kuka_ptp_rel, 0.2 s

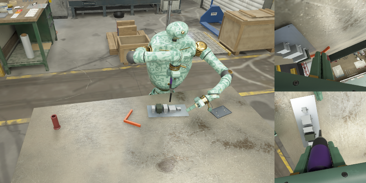R joints 126 31 -91 92 -114 126 -67, 515 -140 307, 0 -1 -100, 100 -8 0, 37. L joints 76 31 -75 87 124 -55 102, 552 -9 90, 1 -83 -56, 78 -34 53, 2. Torso joints 226. Base. Camera 1588 -603 1090, -79 17 -59, 20 98 1

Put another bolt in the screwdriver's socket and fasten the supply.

R: PTP_REL {A1 0.76, A2 -2.67, A3 -0.69, A4 -5.16, A5 -0.19, A6 0.62, A7 -0.45}
R: GRIP(20.4)
L: PTP_REL {A1 -2.16, A2 -3.41, A3 0.82, A4 -1.90, A5 2.91, A6 5.13, A7 6.12}
L: GRIP(0.3)
